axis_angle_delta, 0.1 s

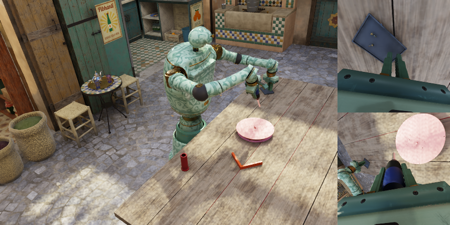R 536 -32 294, 0 49 -87, 1 -87 -49, 37. L 421 505 36, 0 1 -100, 96 -29 0, 10. Base. Camera 1136 -1468 1173, -57 62 -54, 78 62 -11

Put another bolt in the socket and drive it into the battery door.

right position: 0.0 0.0 0.1; rotation: 0.94 -0.34 -0.03 0.1; gripper: 2.0
left position: -0.6 0.7 0.8; rotation: -0.03 -0.01 1.00 8.6; gripper: 1.0
